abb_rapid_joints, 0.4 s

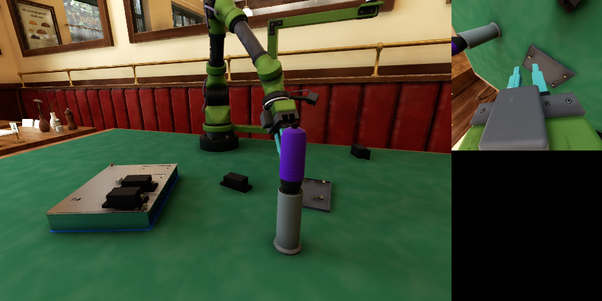R joints -28 21 25 119 -63 20 154, 323 340 102, 43 32 -85, -73 -44 -53, 24. Camera 831 410 283, -86 -40 -31, -40 91 -4
MoveAbsJ [-28.0,20.8,24.7,119.2,-62.6,20.3,154.2], vmax, fine, tool0;
g_MoveTo 24.5;

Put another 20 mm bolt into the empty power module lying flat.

MoveAbsJ [-6.6,28.4,45.5,119.5,-36.8,11.9,148.5], vmax, fine, tool0;
